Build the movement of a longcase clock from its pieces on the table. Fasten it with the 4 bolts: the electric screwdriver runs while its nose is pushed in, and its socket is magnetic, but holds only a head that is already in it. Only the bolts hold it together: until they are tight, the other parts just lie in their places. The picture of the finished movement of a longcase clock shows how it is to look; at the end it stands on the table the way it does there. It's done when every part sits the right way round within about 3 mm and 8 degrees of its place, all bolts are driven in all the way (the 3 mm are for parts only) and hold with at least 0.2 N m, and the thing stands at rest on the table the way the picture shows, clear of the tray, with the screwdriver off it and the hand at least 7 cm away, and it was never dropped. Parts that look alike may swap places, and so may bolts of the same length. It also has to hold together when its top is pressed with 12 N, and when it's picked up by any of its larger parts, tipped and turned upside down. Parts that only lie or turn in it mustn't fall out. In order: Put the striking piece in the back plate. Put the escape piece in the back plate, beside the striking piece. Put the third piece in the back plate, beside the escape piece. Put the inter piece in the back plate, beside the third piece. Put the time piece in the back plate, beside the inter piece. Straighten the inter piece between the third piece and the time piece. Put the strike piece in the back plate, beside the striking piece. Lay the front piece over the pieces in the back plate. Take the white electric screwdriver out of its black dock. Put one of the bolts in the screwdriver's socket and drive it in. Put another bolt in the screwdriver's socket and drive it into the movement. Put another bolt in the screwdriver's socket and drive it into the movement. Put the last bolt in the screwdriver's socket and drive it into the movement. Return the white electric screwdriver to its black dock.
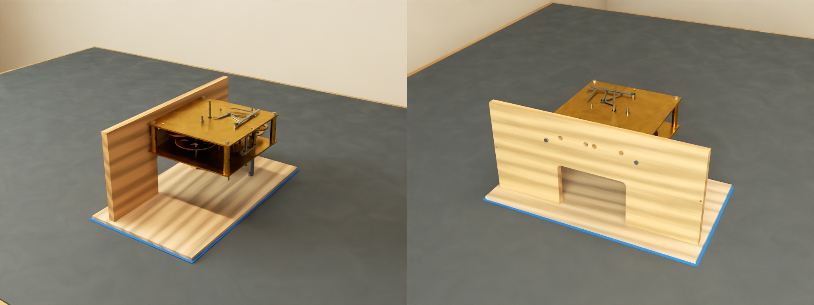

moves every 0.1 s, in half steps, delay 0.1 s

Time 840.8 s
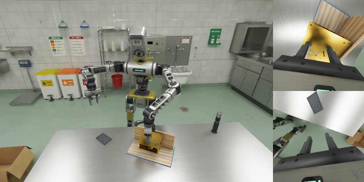C527 R412659503500600500420500440045e383612569 L519693441501600500515500599061e567617490

L498506504
L499504505
hold
hold
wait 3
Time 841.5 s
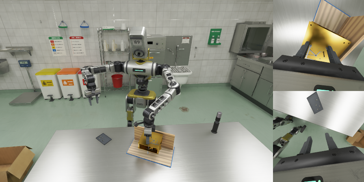C527 R412659503500600500420500440045e383612569 L519694441501600500515500599061e567617490

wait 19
L499500505
L498496504
hold
L499498505501500502514
L499498505501500502509
hold
L502500499
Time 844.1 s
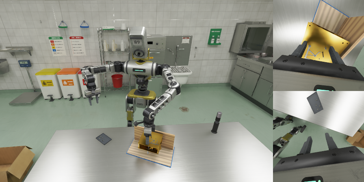C527 R412659504500600500420500440045e383612569 L519693442500600500516500599070e567617490

hold
hold
L500498500
L500490500
L500480500
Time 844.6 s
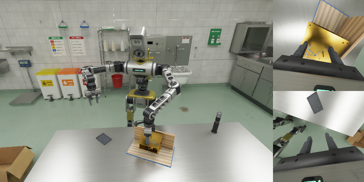C527 R412659504500600500420500440045e383612569 L519693441500600500515500599070e567617490

L502472499
L499464498
L498450501
L500440500e508464498
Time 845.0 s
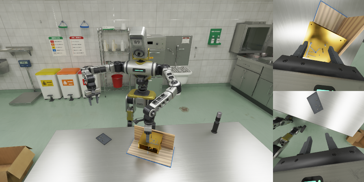C527 R412659504500600500420500440045e383612569 L519687441500600500515500599070e569614490

L502450499
L502466499
hold
L500496500
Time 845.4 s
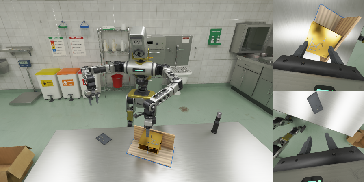C527 R412659504500600500420500440045e383612569 L519677441500600500515500599070e570608490

hold
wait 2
R500494500 L500496500
hold
hold
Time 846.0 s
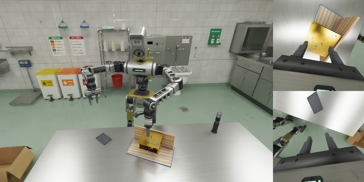C527 R412658504500600500420500440045e383612569 L519676441500600500515500599070e570608490

R500502500 L500500500
hold
hold
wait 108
L507498500500500500503
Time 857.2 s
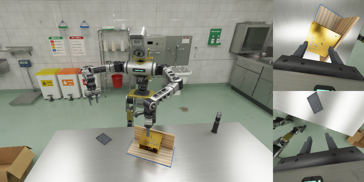C527 R412658504500600500420500440045e383612569 L519676441500600500515500599070e570608490

L524496502500502500500
L547492504500504500494
L568488508500506500500
L582486509500508500500
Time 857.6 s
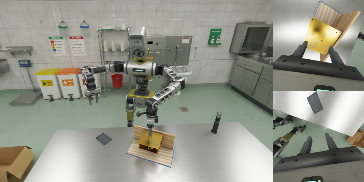C527 R412658504500600500420500440045e383612569 L524675442500600500517500599067e576607491

L590486509500508500500
L592484510500508500496e570486528
Re500500500 L593482507500508500500
L594482509502508499500
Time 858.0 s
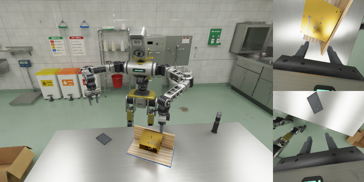C527 R412658504500600500420500440045e383612569 L544671444500600500523500597063e592605496

L593486511502508499500
L592490512500508500497
L591486511500508500500
L592486510500508500500
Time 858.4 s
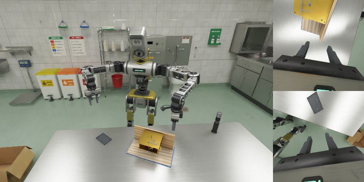C527 R412658504500600500420500440045e383612569 L564668446500600500529500596060e606603504

L589490507500508500500
L589490507502508499496
L591488511502508499500
L592484510500508500500
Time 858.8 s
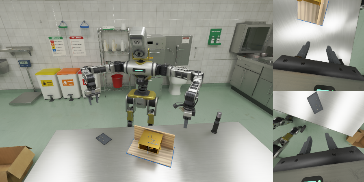C527 R412658504500600500420500440045e383612569 L585665448500600500535500594056e616604512

L594484509500508500500
L593488507500508500496
L593490507500508500500
L590490509500508500500e515494521
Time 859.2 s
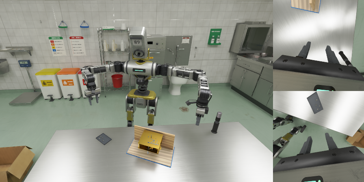C527 R412658504500600500420500440045e383612569 L605662450500600500541500591052e622604520

L581490510499506498500
L565492507499506498500
L547494504
L526496501500502500503
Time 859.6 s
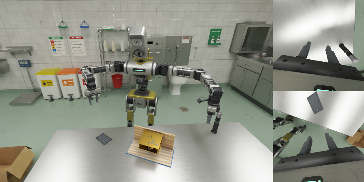C527 R412658504500600500420500440045e383611569 L623660452500600500546500589052e625604524

L510498501
L503500501500500500495
hold
hold
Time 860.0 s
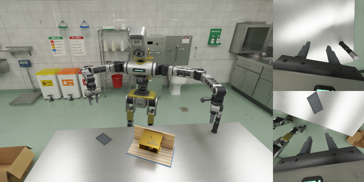C527 R412658504500600500420500440045e383611569 L627659452499600500547500588053e625604524

hold
hold
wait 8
R502494499 L501494502 B500500504
R508494490500498500500 L513494511500498500500 B500500516
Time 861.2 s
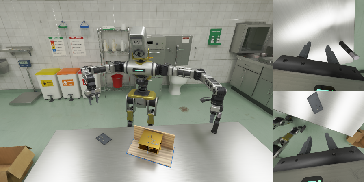C527 R412658504500600500420500440045e383611569 L627660452499600500547500588050e625604524

R521498476500492500500 L534498529500492500500 B500500533
R537500464500488500500 L551502546500488500500 B500500548
R543500462500488500500 L555502556500488500500 B500500558
R538500470500490500500 L544500550500490500500 B500500564
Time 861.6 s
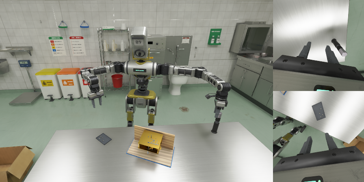C527 R425657490500600500429500430045e388612552 L645659470500600500534500594050e633605541

R528500481498492501500 L527500537500494500500 B500500564
L510500517 B500500559
R495500503500502500500 L496500493 B500500550
R477500512500506500500 L482498471500504500500 B500500536
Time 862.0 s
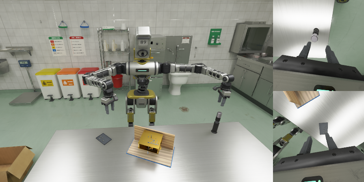C527 R453657472500600500449500414045e402612523 L670659507500600500510500600050e641606573

R462500518500508500500 L473498448500510500500 B500500519
R448500522500512500500 L466500432502512499500
R451500523500512500500 L464500433502512499500
R466500518501508497500 L474500453500508500500
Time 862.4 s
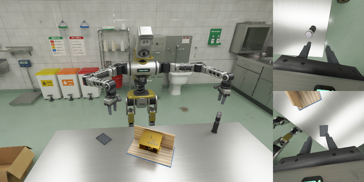C527 R454657472499600500449499414045e402612521 L671659508500600500509500600050e641605574

R485500509502504499500 L488500477
R495500503500502500500
L499500498500502500500
R498504501 L499506498
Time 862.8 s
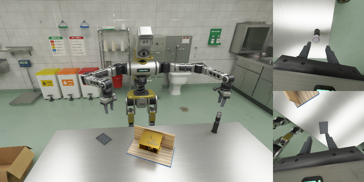C527 R449657475500600500446500416045e398612526 L667659501500600500512500599050e640604568

hold
L500502500
hold
L500500500
hold
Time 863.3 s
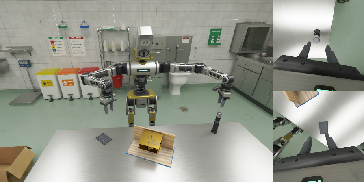C527 R448658475500600500446500416045e398612526 L667660501500600500513500599050e640605568

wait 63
L500502500
L503514498500498500500
L506530494500496500500
L508548490500494500500
L508558490500492500500
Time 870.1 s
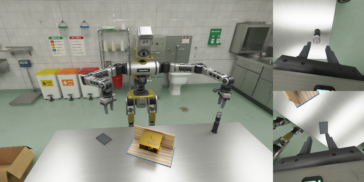C527 R448658475500600500446500416045e398612526 L668663501500600500512500599050e640605567

L508548493500492500500
L506532494
L503516498
hold
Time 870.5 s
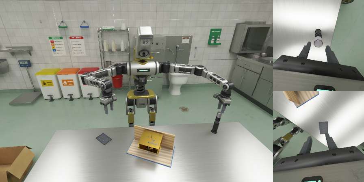C527 R448658475500600500446500416045e398612526 L669673499500600500507500600050e639608563

hold
hold
hold
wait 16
L497510499
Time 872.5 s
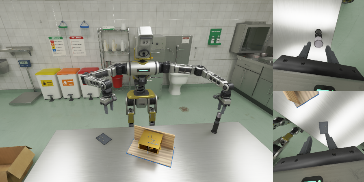C527 R448658475500600500446500416045e398612526 L670674499500600500507500600050e639608563

L497524499
L497534499498498501500
L498538501
L498540501
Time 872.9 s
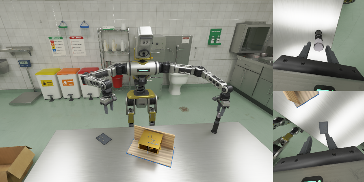C527 R448658475500600500446500416045e398612526 L669679499499600500506500600050e639610562

L498542501
L500540500
L500538500
L499532498500498500500
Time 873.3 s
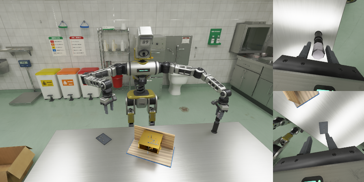C527 R448658475500600500446500416045e398612526 L669688499499600500506500600050e638613561

L500522500
L500516500
L500514500
L502510499
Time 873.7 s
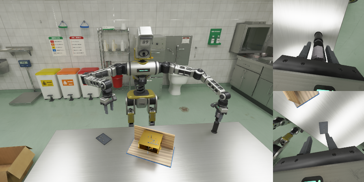C527 R448658475500600500446500416045e398612526 L669693499499600500505500600050e638615559

hold
L500500500
L498498501500500500460
L500500500500500500460
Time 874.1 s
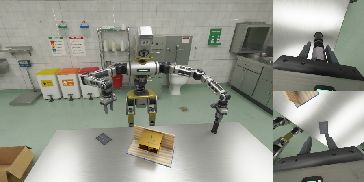C527 R448658475500600500446500416045e398612526 L669694499499600500505500600050e637616559

L500500500500500500460
L502500499499500498490
L502500499500500500490
L502500499500500500490
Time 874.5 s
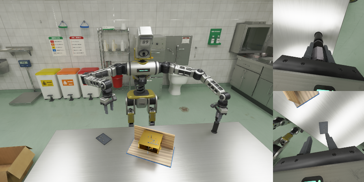C527 R448658475500600500446500416045e398612526 L669694499499600500505500600033e637615559

hold
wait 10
L500498500
L500490500
L500476500
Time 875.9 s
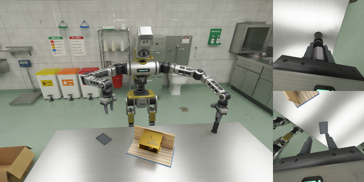C527 R448658475500600500446500416045e398612526 L669694499499600500505500600033e637615559

L498460501e506478510
L497446499
L500434500
L501430502
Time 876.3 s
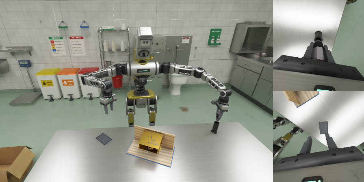C527 R448658475500600500446500416045e398613526 L669685499499600500505500600033e639612561

L499430503
L498430501
L500432500
L502438499
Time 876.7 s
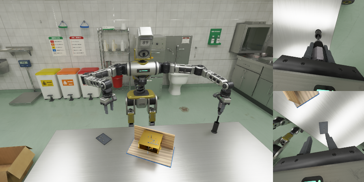C527 R448658475500600500446500416045e398613526 L669669499499600500505500600032e640608564

L500454500
L497470499
L500484500
hold
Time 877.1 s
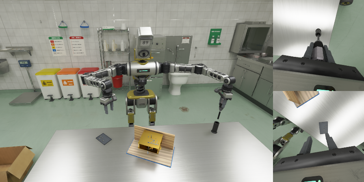C527 R448658475500600500446500416045e398613526 L669661499499600500505500600032e640605565

hold
hold
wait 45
R500500500500500500495
R492508502500508500500 L489496497500496500500
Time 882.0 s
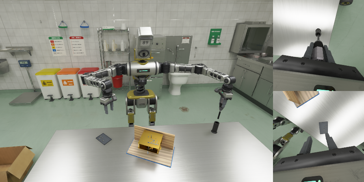C527 R448658475500600500446500416045e398613526 L669660499499600500505500600032e640605565

R483522506500522500489 L474492495500492500500
R471546510500538500500 L452486494500484500500
R461566517500550500490 L432480492500478500500e504490514
R453576519500560500500 L419476490500474500500
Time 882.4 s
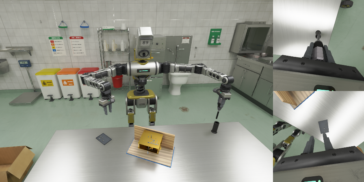C527 R445663476500600500433500426030e396614529 L663659498499600500498500600032e640605566

R450582521502564499492 L415476491500470500500
R451582520500562500500 L414476493502470499500
R456580517500556500500 L414474493500470500500
R466574513500544500500 L413476492501470502500
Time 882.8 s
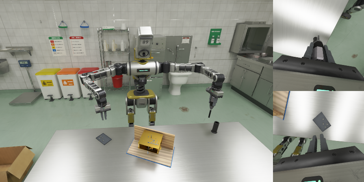C527 R434681480500600500406500465012e391617537 L645655496501600500477500597032e640604568

R479562508500528500500 L411478488501470502500
R490550503500514500500 L412478486500470500500e493486474
R496538500500506500503 L412478486500470500500
R500522500 L411478488500470500500
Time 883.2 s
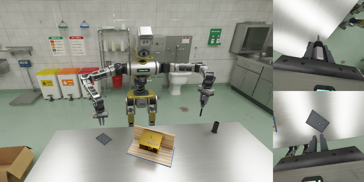C527 R429695482500600501401500488012e391620539 L625650494501600500455500589032e639602564

R500508500498500501495 L413480492500470500500
L421478494500472500500
L429478494501474502500
L443482495501480502500e486484473
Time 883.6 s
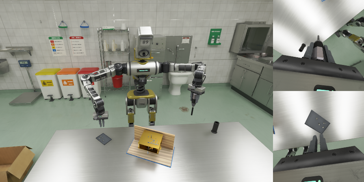C527 R429698482500600500401500489010e391621539 L606645492501600500436501577032e637600556

Re501496497 L460488496500486500500
L478494499500492500500
L493498500
R500502500
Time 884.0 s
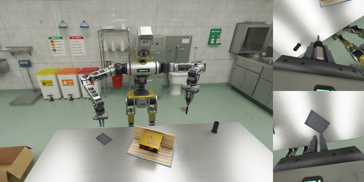C527 R429698482500600500401500489010e391620539 L597643491501600501428500569032e634597552

hold
hold
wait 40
R500508496500494500500
R498526489499482498500
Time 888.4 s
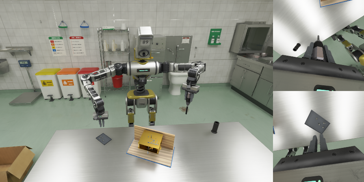C527 R429698482500600500401500489010e391620539 L597643491501600501428500569032e634597551

R497546483496470498500
R498566480495462499500
R498572480495462499500
R500566484495472499500
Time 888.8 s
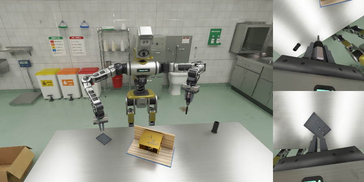C527 R429708479501600498405501469010e393624536 L597643491501600501428500569032e634597551

R501554490496484500500
R500542496
R499526498
R499510498
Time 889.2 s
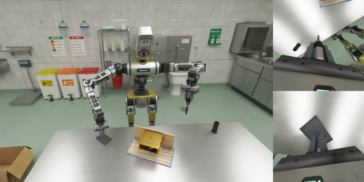C527 R429721476502600496410500456010e397630533 L597643491501600501428500569032e634597551

hold
R500500500
hold
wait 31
R500506500500510500500
